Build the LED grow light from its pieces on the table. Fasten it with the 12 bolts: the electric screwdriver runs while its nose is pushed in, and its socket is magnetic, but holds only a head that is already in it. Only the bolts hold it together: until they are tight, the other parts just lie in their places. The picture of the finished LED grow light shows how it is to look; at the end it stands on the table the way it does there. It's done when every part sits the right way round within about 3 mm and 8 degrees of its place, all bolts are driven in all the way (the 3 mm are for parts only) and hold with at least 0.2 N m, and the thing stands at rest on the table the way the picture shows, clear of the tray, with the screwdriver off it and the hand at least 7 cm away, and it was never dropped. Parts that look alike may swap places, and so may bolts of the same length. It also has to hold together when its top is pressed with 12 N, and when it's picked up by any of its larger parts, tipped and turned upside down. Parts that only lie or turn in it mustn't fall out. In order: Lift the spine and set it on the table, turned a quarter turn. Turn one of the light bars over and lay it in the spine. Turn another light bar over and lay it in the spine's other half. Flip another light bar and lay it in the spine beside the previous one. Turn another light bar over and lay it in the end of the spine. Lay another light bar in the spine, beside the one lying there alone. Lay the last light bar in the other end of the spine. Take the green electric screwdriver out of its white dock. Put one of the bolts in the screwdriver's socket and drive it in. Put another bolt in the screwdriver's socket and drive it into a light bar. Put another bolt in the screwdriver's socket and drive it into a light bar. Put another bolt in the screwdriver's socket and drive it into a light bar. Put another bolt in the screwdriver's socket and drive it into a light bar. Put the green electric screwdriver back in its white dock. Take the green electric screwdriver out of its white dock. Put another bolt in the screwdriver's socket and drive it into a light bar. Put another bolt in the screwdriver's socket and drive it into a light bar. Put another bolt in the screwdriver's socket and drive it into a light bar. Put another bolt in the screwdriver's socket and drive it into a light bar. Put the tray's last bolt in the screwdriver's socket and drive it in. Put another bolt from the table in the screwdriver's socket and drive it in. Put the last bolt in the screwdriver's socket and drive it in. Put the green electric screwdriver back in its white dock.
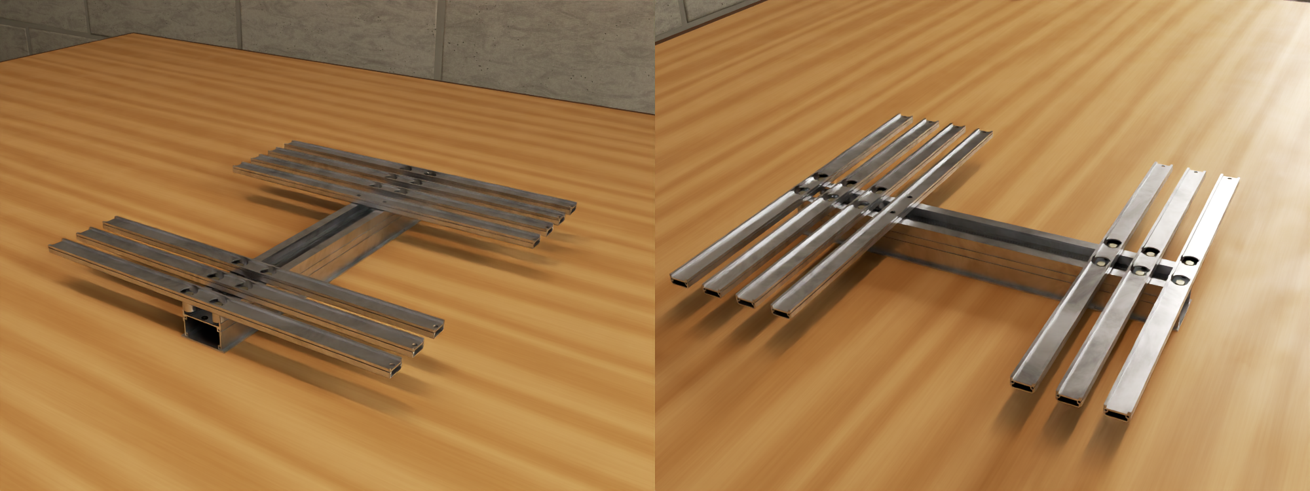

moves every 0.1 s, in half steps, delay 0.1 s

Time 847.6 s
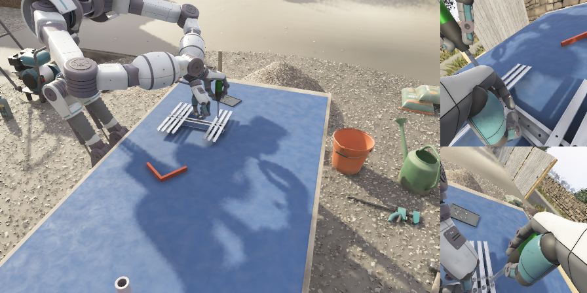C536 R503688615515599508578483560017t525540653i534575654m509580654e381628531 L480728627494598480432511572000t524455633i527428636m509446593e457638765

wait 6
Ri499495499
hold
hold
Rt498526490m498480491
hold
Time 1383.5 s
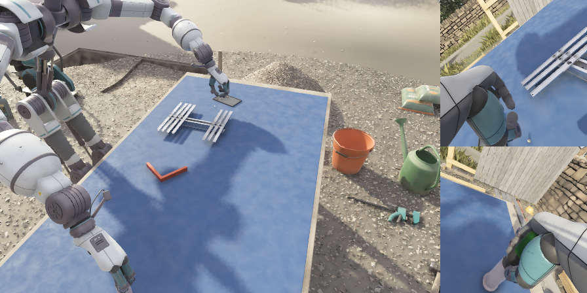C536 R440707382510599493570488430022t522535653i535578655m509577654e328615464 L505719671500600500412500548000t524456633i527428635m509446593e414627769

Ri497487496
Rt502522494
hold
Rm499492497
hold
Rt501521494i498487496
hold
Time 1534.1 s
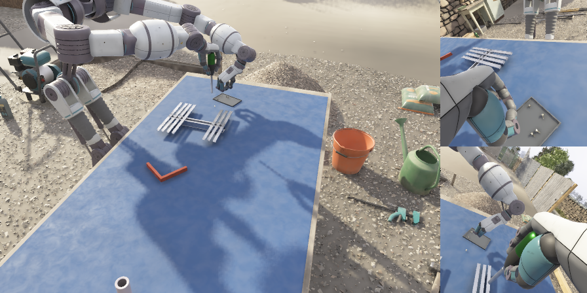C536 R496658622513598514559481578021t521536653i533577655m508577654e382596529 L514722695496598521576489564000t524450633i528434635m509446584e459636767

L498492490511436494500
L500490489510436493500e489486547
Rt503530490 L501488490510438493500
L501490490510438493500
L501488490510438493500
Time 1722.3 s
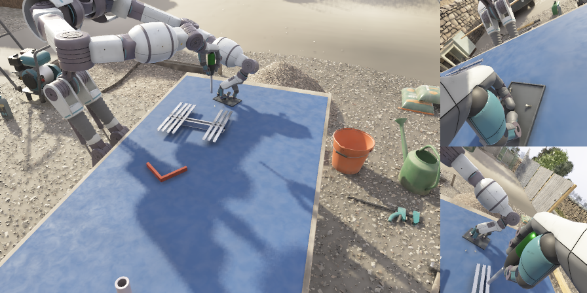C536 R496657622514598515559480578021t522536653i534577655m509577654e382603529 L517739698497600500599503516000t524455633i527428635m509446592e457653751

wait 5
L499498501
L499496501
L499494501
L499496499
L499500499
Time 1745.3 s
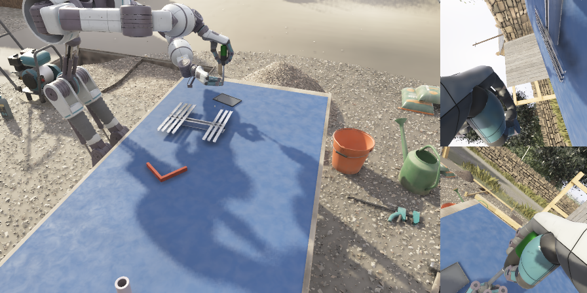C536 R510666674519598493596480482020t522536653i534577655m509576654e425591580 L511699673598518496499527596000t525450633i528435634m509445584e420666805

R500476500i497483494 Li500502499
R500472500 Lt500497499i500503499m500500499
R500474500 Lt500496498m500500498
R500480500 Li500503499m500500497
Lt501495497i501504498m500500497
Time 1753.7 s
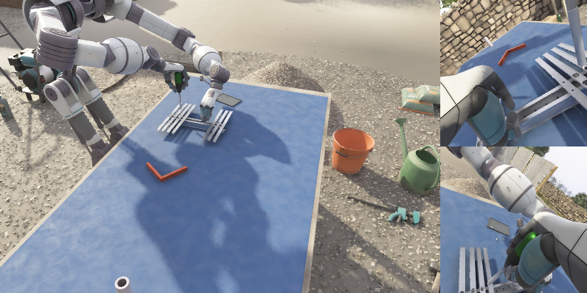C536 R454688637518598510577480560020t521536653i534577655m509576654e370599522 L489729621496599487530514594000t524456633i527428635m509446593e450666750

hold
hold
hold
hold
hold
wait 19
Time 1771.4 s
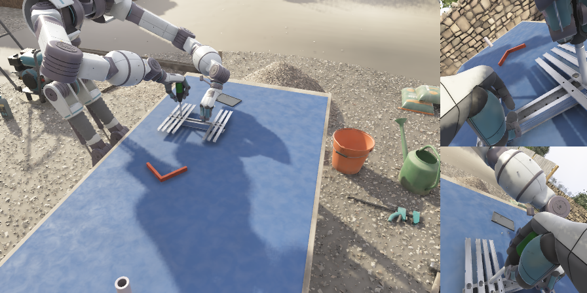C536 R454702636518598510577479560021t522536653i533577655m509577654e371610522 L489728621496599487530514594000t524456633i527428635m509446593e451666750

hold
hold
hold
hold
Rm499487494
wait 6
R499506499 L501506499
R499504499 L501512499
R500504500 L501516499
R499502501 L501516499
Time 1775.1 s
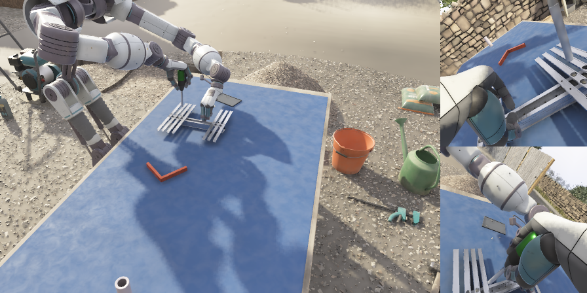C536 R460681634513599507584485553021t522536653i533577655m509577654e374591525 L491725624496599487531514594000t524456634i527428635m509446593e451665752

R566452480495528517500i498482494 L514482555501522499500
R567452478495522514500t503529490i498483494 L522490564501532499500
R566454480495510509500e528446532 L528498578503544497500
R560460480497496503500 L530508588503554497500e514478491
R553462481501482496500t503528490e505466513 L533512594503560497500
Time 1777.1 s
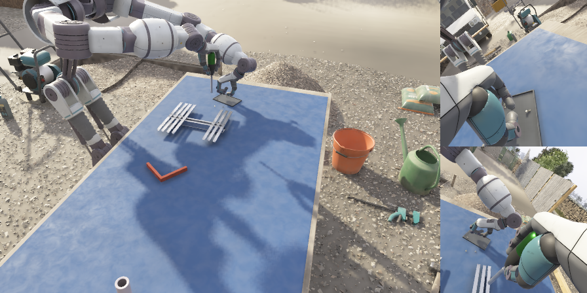C536 R495657622514598515558480579021t522536653i534577655m509577654e382593529 L515733702496600501594504467000t524456633i527428635m509446593e460645752

hold
hold
hold
L499500501
hold
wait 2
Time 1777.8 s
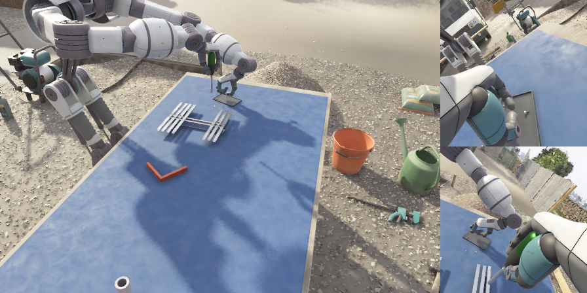C536 R495658622514598515558480579021t522536653i534577655m509577654e382593529 L515733702496600502594504467000t524456633i527428635m509446593e460645752

hold
L500500500
hold
hold
hold
hold
hold
hold
hold
hold
hold
hold
hold
hold
hold
hold
hold
hold
hold
hold
hold
hold
hold
hold
hold
hold
Rt504528490
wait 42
Rt503528490
hold
hold
hold
L500502503499502499500
L502502504
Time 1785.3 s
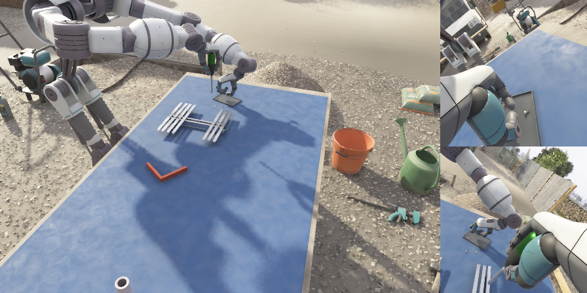C536 R495658622514598515558480579021t522536653i534577655m509577654e382593529 L515733702497600501594504466000t524456633i527428635m509446593e460645753

L503504508500502500500
L503506508500504500500
L502508510
L502506510500504500500
L503506511500504500500
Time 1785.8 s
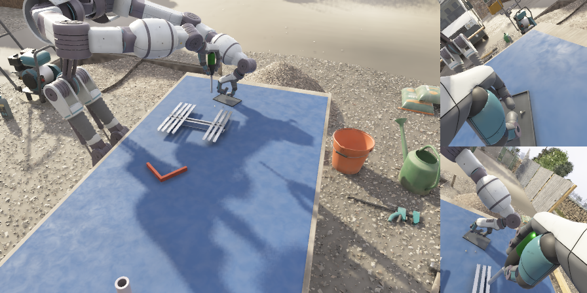C536 R495658622514598515558480579021t522536653i534577655m509577654e382593529 L516735704496600501593504464000t524456633i527428635m509446593e460645753

L502506510500506500500
L502506510
L502506510501504499500
L503508511
L502510507500504500500
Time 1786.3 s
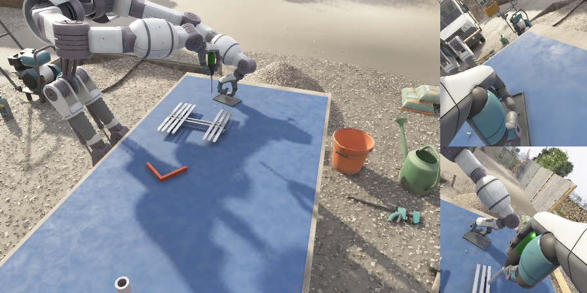C536 R495657622514598515558480579021t522536653i534577655m509577654e382593529 L516736707497600502592503461000t524456633i527428635m509446593e460646754

L502510504
L501508501
L501506501
L500504500
L499504499
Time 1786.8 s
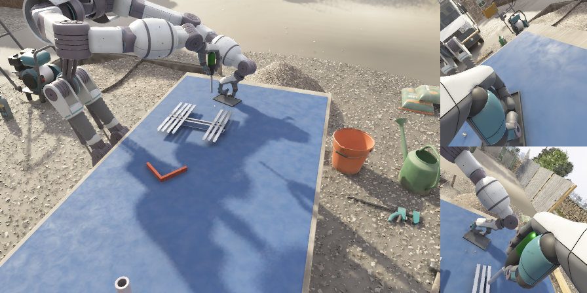C536 R495658622514598515559480579021t522536653i534577655m509577654e382593529 L517738707497600501591504460000t524456633i527428635m509446593e460647753

L500504500
L500504500
L499504501
hold
L500504500
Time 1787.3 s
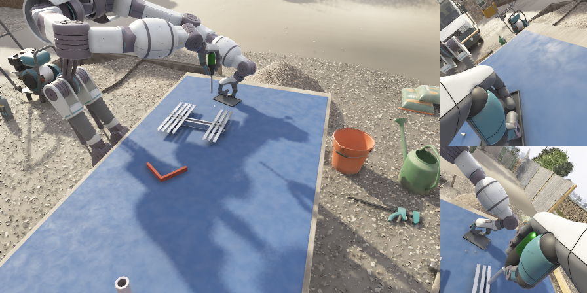C536 R495658622514598515558480579021t522536653i534577655m509577654e382593529 L517739707497600502591504460000t524456633i527428635m509446593e459647753

L500504500
L500500500
hold
hold
hold
hold
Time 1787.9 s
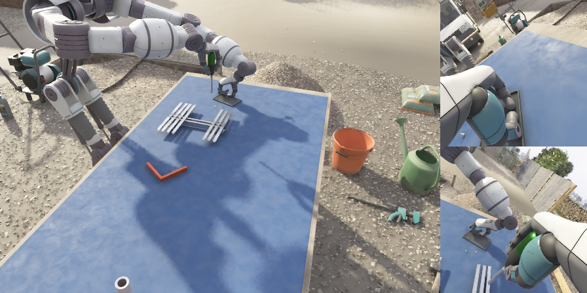C536 R495658622514598515558480579021t522536653i534577655m509577654e382593529 L517739707497600502591504460000t524455633i527428635m509446593e459647753

Li499499501
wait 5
Ri497483494 L500502500
Lt500497500i500503500
Lt500495500i501505500
L500504500
Lt500496500i500504500
L500502500t500501500i500501500
Rt503528491 Lt500500499m500500498
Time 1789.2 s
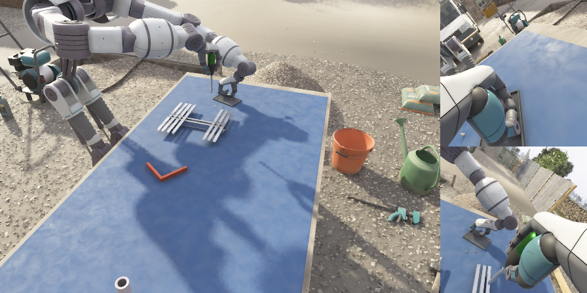C536 R495657622514598515558480579021t522536653i534577655m509577654e382593529 L517739707497600502591504460000t524451633i528433635m509446593e459647752

Lt500499499i500501500m500500496
hold
Lm500500497
Lm500500497
hold
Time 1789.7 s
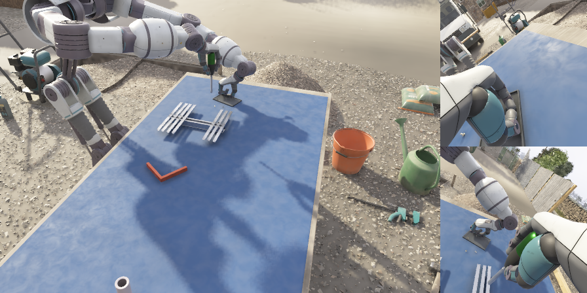C536 R495657622514598515558480579021t522536653i534577655m509577654e382593529 L517739707497600502591504460000t524450632i528434635m509446588e459647752

Rm499489496
hold
hold
Rm500489495
hold
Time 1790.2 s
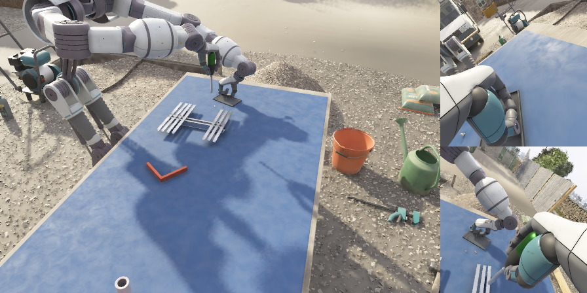C536 R495657622514598515558480579021t521536653i534577655m508577654e382593529 L517739707497600502591504460000t524451632i528434635m509446586e459647752

Rt503527491 Lt500498500i500501500
Lt501496499i501503499m500499498
Lt501496498i501504498m500500496
Rt503528491 L500500500t501496498
L500498500m500500496
L500496500
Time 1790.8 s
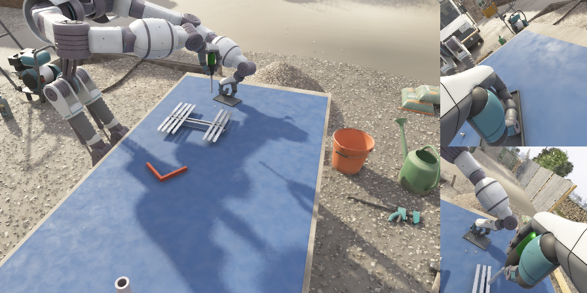C536 R495658622514598515559480579021t521536653i534576655m509577654e382593529 L517739707497600502591504460000t524449633i528435634m509446582e459647752

L500494500m500499497
L499492501m500499498
L499490501
L500488500
L500488500
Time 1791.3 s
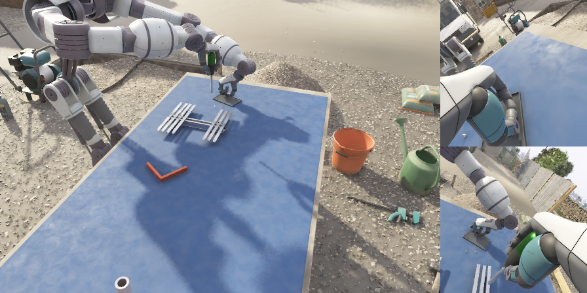C536 R495657622514598515558480579021t521536653i534576655m509577654e382593529 L517737707497600501591503460000t524449633i528435634m509444579e460646754

hold
hold
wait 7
Lm500500501
Lt500500499i499499500m500501505
Lt500505500i499494501m500500507
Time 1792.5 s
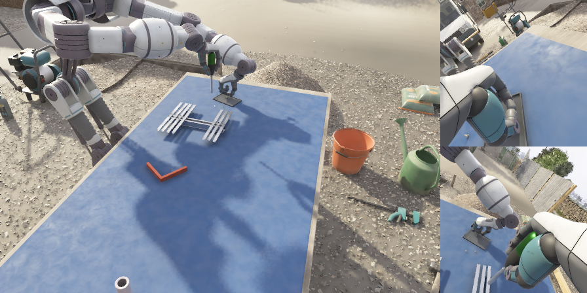C536 R495657622514598515558480579021t521536653i534576655m509577654e382593529 L517736707497600501591504460000t524450632i528434634m509445582e460646754

Rt504528491 Lt500507501i499492501m500502510
Lm500501508
Lm499500506
hold
hold
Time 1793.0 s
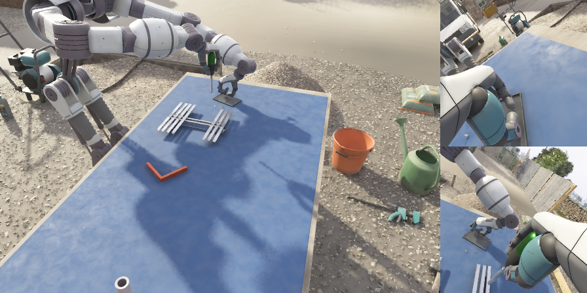C536 R495657622514598515558480579021t522536653i534576655m509577654e382593529 L517736707497600501591504460000t524457633i527427635m508446593e460646754

Lm500500501
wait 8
L500498500
L500496500
L500494500
L500492500
L500492497
L498490496
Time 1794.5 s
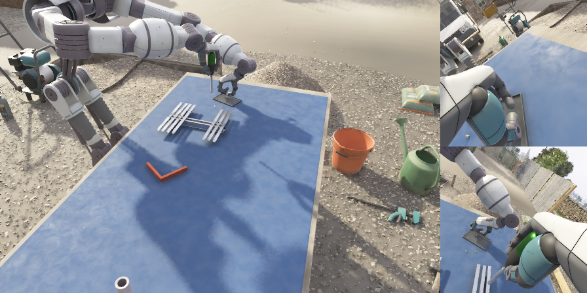C536 R495657622514598515558480579021t522536653i534576655m509577654e382593529 L517735707497600501591504460000t524457633i527427635m508446593e460645754

L495490490
L492490485
L491494480
L491496480
L492498485
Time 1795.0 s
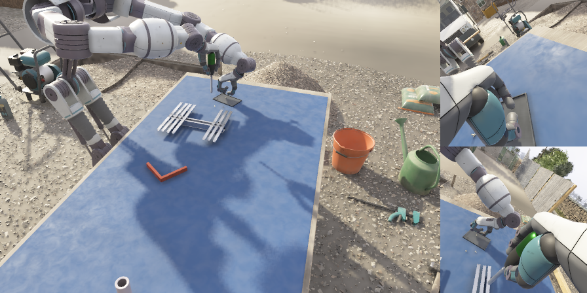C536 R495658622514598515559480579021t522536653i534576655m509577654e382593529 L515733704497600502591504460000t524457633i527427635m508446593e460645754

L495498490
L498500496
hold
hold
hold
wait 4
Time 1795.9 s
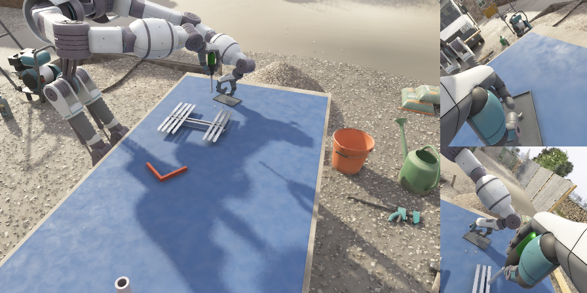C536 R495658622514598515558480579021t522536653i534576655m509577654e382593529 L514733702497600501591504460000t524457633i527427635m508446593e460646753

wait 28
Rm500490496
hold
hold
hold
hold
hold
hold
hold
hold
Rt503527491
hold
hold
Rt504528491
hold
Ri496483494
hold
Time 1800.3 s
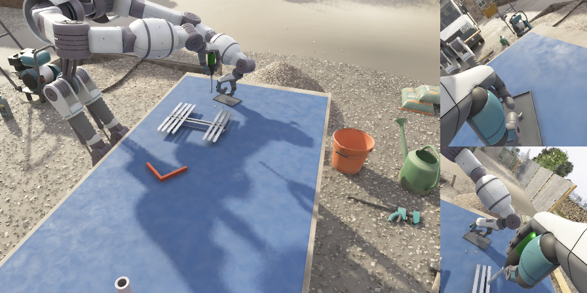C536 R495658622514598515558480579021t522536653i534577655m509577654e382593529 L514733702497600501591504460000t524457633i527427635m508446593e460646753

hold
Ri497483494
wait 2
L499496499499496499500
L497490500500492497500
L497478503503482497500e502482516
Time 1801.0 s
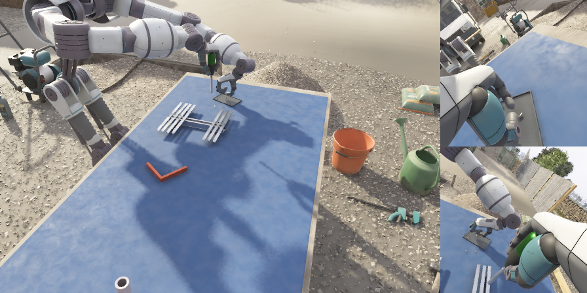C536 R495658622514598515558480579021t522536653i533577655m509577654e382593529 L514732702498600501593502463000t524457633i527427635m508446593e460645755

Rm499489496 L497466503504472496500e506468522
L497450503507460493500
L493440504508448491500e499468548
L493428504508442491500
Rt503528491 L495422506507438490500
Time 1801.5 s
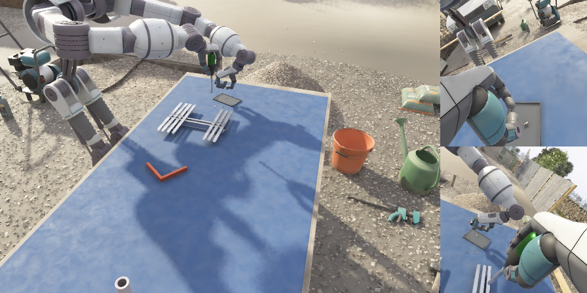C536 R495657622514598515558480578021t522536653i533577655m509577654e382593529 L514719703503600508600497498000t524457633i527427635m508446593e460637764

L492424506507436490500
L495424506510436490500
L495424506510436490500e485466560
L495424506507436490500t500499500
L493428507507436490500t500496500i500504500
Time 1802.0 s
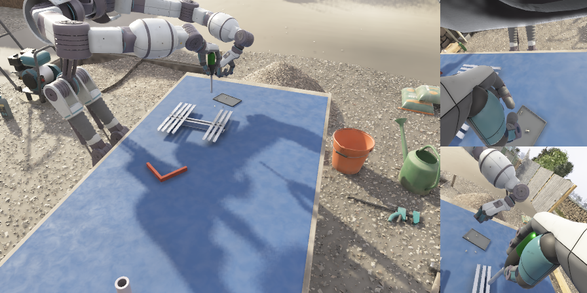C536 R495658622514598515558480578021t522536653i533577655m509577654e382594529 L512699705506598520582484554000t524456633i527427635m508446593e456630780

L495434506507438490500t500495500i500505500
L495446506508438488500t500495500i500505500e477470550
L496460507508436488500t500496500i501505500
L497474506508436488500t500501500i500501500
L496490504507438490500t500498499i500503499m500500499
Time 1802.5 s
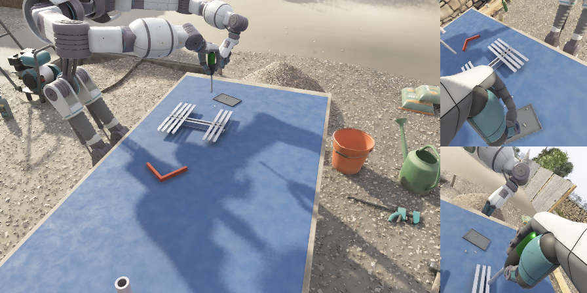C536 R495658622514598515559480579021t522535653i533577655m509577654e382593529 L511688707502595531540471587000t524452634i527433636m508446593e450624792

L497496506508438488500t501495497i501505497m500500496e479486540
L496498507508438488500t501494497i501506497
L496500507508438488500m500500496
L497500506507438487500m500500496
L496500507504436487500m500500496
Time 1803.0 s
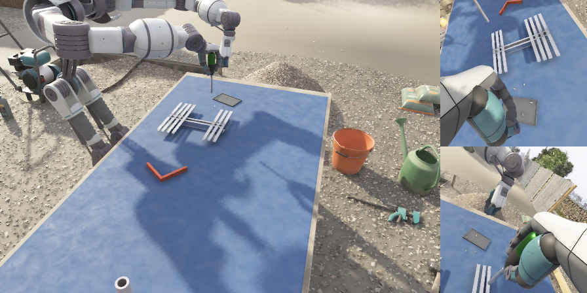C536 R495657622514598515558480578021t522536653i533577655m509577654e382593529 L510688708492593536486463592000t524450633i528435635m508446586e445621800

Rt502528491i498484494 L496500507502436486500m500500496e477488533
L495500509500438486500m500500496
Ri497484494 L495500509498438484500m500500496
Rm500489495 L495500509498438484500m500500496
Rt503528491 L495500509497438483500m500499497
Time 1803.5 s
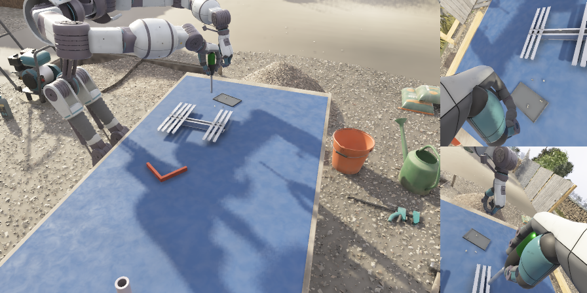C536 R495657622514598515558480579021t521535653i533576654m509577654e382594529 L508688710485594530436468570000t524450633i528434635m508446580e440620808

L495502509497438483500e481496520
L495510511497438483500m500499499
L495522509498438484500
L492540509497438486500
L493550507498438484500
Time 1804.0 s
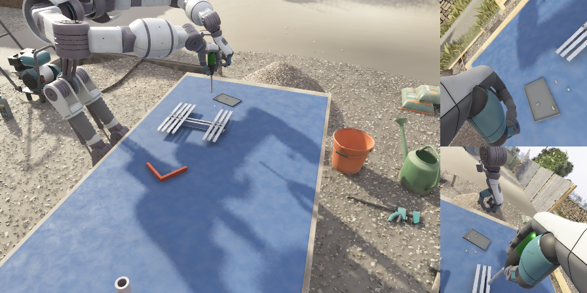C536 R495658622514598515559480579021t521535653i533576654m509577654e382593529 L507693712485597518405481525000t524450633i528435635m508444579e436621811

L493560510498438484500e505528489
Rt504529490 L492570509498438484500
L493574507498438484500
L492576506498438484500
L490576507498438484500e517546464
